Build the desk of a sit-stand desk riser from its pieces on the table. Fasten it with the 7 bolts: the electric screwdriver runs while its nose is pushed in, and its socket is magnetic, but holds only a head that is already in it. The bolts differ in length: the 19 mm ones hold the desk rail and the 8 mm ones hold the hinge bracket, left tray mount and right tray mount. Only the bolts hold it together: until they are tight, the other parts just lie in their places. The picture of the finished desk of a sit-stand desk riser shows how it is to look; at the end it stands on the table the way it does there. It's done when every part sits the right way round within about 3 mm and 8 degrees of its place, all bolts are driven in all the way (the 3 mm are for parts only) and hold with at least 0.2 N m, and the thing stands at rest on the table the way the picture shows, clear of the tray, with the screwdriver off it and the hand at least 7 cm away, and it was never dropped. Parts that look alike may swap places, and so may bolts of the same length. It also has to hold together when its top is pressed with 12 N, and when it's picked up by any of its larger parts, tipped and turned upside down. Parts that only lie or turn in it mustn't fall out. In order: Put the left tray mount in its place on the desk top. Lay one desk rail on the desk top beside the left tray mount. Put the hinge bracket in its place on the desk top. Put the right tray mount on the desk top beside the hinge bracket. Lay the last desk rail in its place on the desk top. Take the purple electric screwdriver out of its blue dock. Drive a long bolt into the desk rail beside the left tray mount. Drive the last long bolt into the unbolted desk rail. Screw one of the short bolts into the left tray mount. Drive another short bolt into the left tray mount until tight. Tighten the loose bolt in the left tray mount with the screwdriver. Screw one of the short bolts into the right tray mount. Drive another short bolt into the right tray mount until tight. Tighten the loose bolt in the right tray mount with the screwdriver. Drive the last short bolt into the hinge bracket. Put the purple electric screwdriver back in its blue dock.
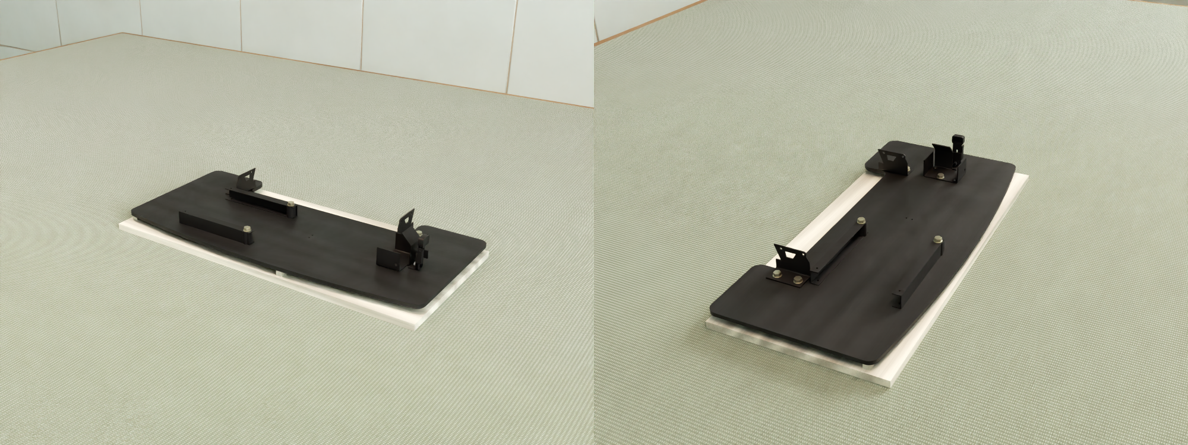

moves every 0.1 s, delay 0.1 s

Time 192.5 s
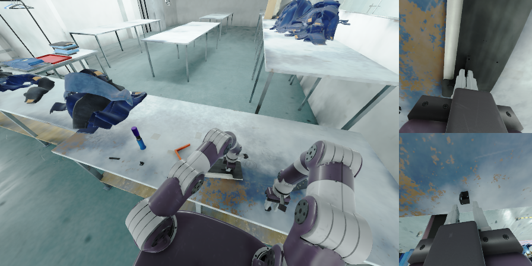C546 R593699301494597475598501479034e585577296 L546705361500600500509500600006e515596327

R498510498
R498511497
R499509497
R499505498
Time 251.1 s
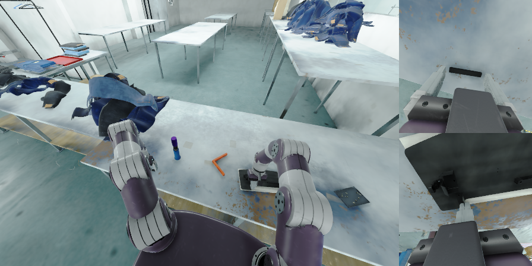C546 R580706331498597474600500492000e572590311 L413709364499600500600501491091e430590333

L501506499
L501505499
L501503499
hold
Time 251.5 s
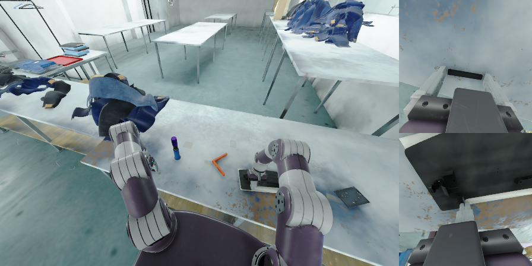C546 R580706331498597474600500492000e572590311 L413711364499600500600501491091e430593334

hold
L500499499500501500460
L500499499500501500460
L500499499500500500460
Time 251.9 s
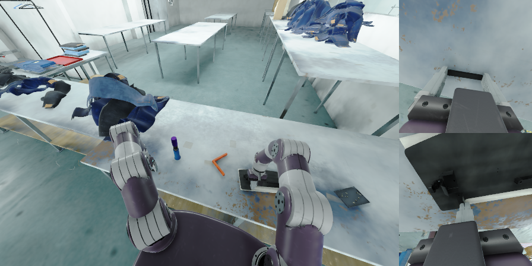C546 R580706331498597474600500492000e572590311 L413711364499600500600501490081e429593334

L501499499500499500490
L501499499500500500490
L501499499500500500490
hold
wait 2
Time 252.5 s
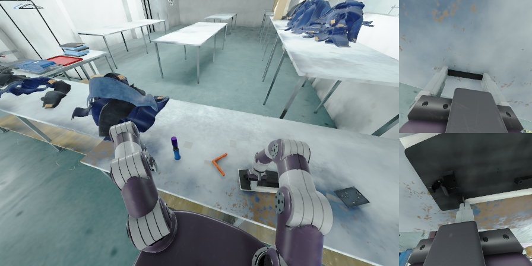C546 R580706331498597474600500492000e572590311 L413711364499600500600501491081e430593334

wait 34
R501500499500500500514
R501500499500500500508
hold
hold
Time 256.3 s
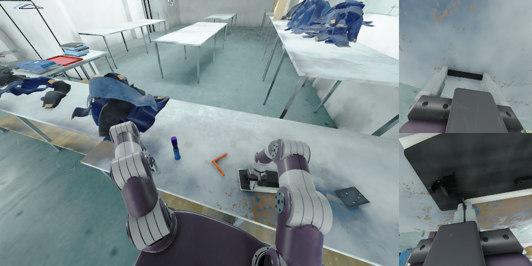C546 R580706331498597474600500492006e572591311 L413711364499600500600501491081e429593334

hold
R500495500 L501493499
R501487502500500500503 L502485498
R498479505502502502500 L511481498500498498500
R494474506506503505500 L524481497499495496500
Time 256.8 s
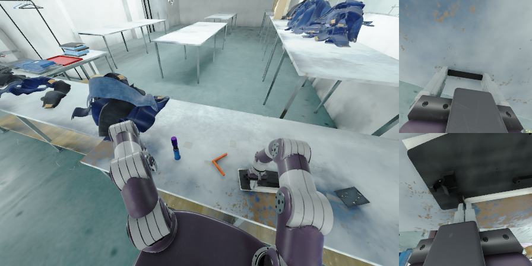C546 R580703331498597475600500492008e572587310 L414708363500600500600500491081e431588332

R490474506509505508500 L537483495498491494500
R488477506511506511503 L548486493498489492500
R487479506512506512500 L555487492497488491500
R487480506512506512500 L557487492496487491500
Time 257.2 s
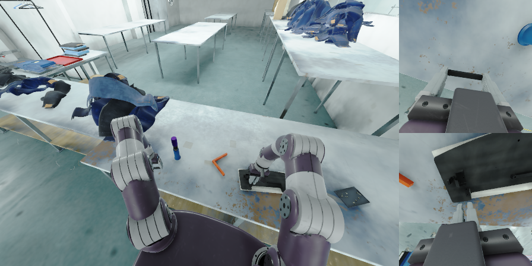C546 R575693335484598489598514485011e573577304 L431702362508600498600492505081e439582333

R486480505512507513500 L556486491496487491500
R486479505513507513500 L556487491496487490500
R486478505513507513500 L556487491495487490500
R486478505512506513504 L556487492495488490500
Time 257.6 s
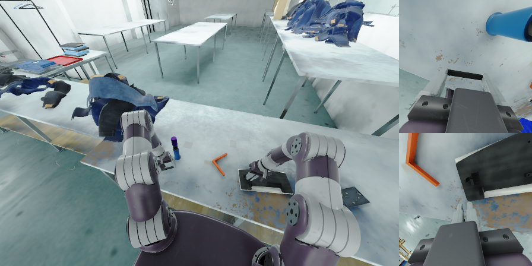C546 R570685337470595506593531481011e575571299 L451697359519598495596483522081e447577332

R487478505512506514500 L555487492495488491500
R487478505512506514504 L555487491494488491500
R487478505512506514500 L555486491493488491500
R486478505512506514500 L556485492493488491500
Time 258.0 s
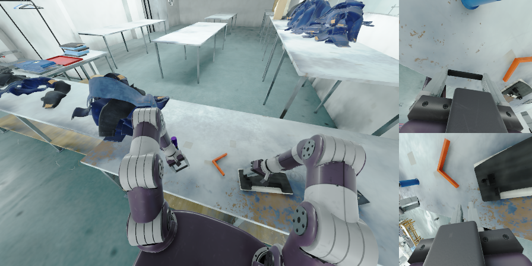C546 R563675340452584527582553480017e577567291 L477691355533594492587474542081e461573331

R487481506511506513500 L556486493493488491500
R487485507509505511500 L556486493493488491500
R487494507506503508500 L556486492492488491500
R487502507504502504500 L556486492492488491500
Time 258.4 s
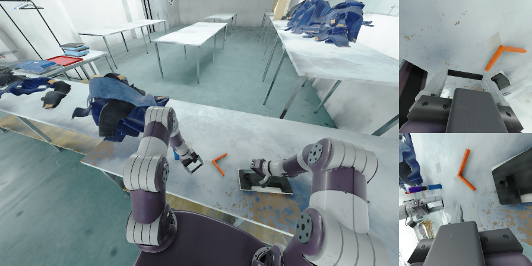C546 R558668343442570542571569483017e577567289 L500686352545589489575470559081e472571329

R491505505502501502500 L555486493492489491500
R495503501 L554485493491489491500
L555485493490489491500
R500499499 L555485493490489492500
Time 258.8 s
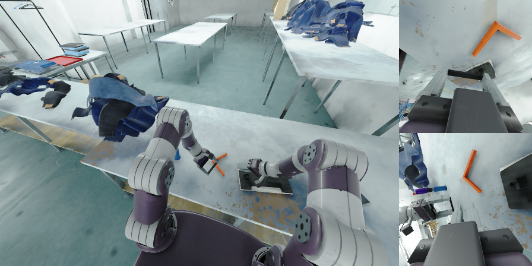C546 R554670345441567544569571483017e576569290 L524680349556582486560471574081e482571327

L553486493491490492500
L550487494491491492500
L541489494492493493500
L529491496495495495500
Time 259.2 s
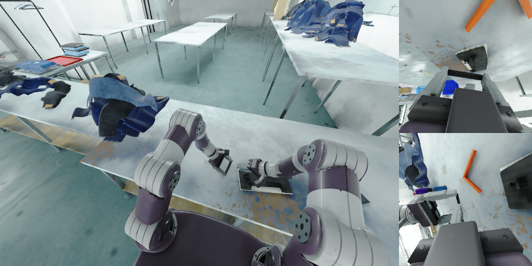C546 R554670345441567544569571483017e576569290 L545675347566573484547477585081e491573325

L516494498497497497500
L506497499
hold
R499499499
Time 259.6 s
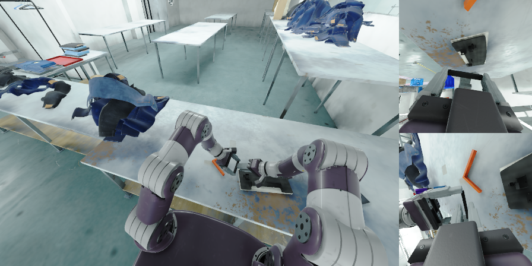C546 R555670345441567544569571484017e576569290 L551673346569571483543479588081e493573324

hold
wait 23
R497501501
R494504503
R493505504
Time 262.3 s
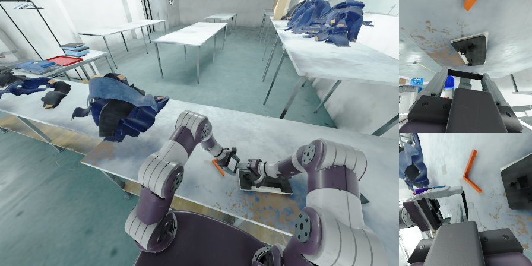C546 R553671346441567544569571484017e575570291 L551673346569571483543479588081e493573324

R494504503
R496503501
hold
hold
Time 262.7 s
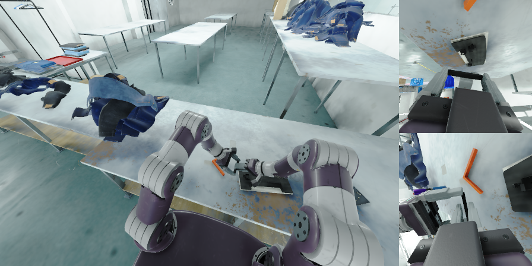C546 R552673347441567544569571484017e575571292 L551673346569571483543479588081e493573324

R500499499500500500484
hold
hold
hold
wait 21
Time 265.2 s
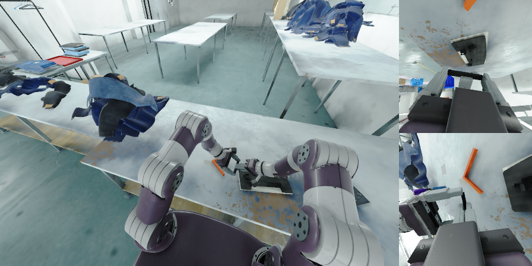C546 R552673347441567544568571483006e575571292 L551673346569570483543479588081e493573324

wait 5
L499499499500500500514
L499499499500500500507
hold
L495495500
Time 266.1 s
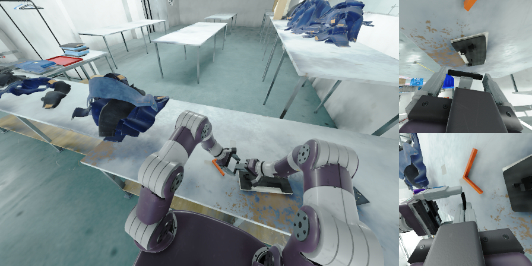C546 R552673347441567544568571483006e575571292 L551673346569570483543479588088e493573324

L488490502500500501500
L478490506501500505500
R500499500500501499500 L470493509503500510500
R506502501496503499500 L465498511504500514500
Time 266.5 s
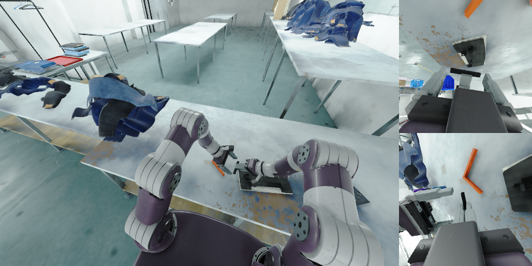C546 R552673347441568545569571483006e574571292 L543670349564575485544480588088e489568323

R515505501492506499500 L465503511504500517500
R528511503485512499500 L465505512504500518500
R540516506480517497500 L466506512504500518500
R548518506477521496500 L465506512504500518500
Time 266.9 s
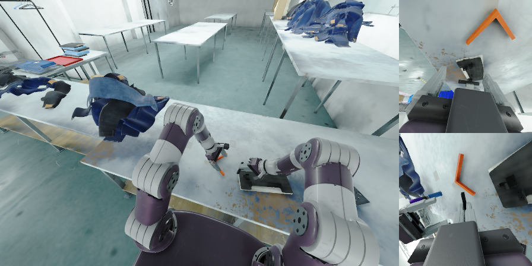C546 R563677349449577538565564459006e578572295 L528672354544589489548487587088e486564322

R552519506476524495500 L465505511505500518500
R553520506476526493500 L464504511505500519500
R552520506478527491500 L466504511504500519500
R552520506480528490500 L467504511504500518500
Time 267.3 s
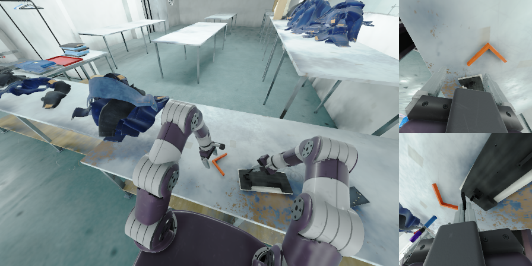C546 R582685351465590526550542424006e583576299 L515674358523597494550493586088e485563322

R553520507481529490500 L469503510504500516500
R554519507482530488500 L475502507504500513500
R554519506484529487500 L483501505503500509500
R547520505488526487500 L491500502501500505500
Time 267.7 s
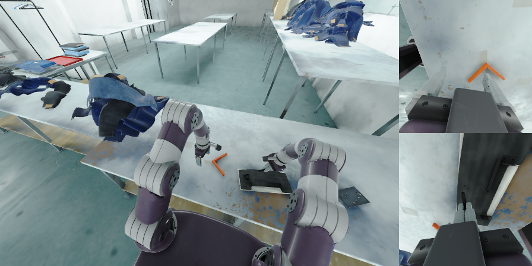C546 R608694354488599508512510401006e590589305 L503675362502600500551499586088e485563322

R537522504491521489500
R522521502495513493500
R509519500498505496500
R501512499
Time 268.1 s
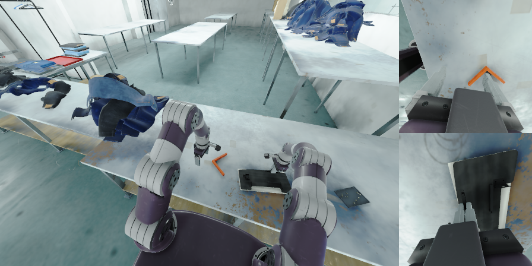C546 R618704355499600500492500400006e592602308 L502675362500600500551500586088e485563322

R499504499
R499500499
hold
hold
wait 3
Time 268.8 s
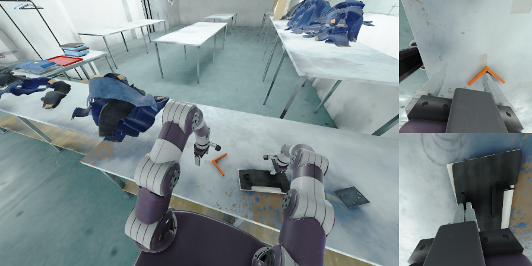C546 R618705355500600500492500400006e592603309 L502675362500600500551500586088e485563323

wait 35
R499501499
R499503499
R499504499
R499502499
hold
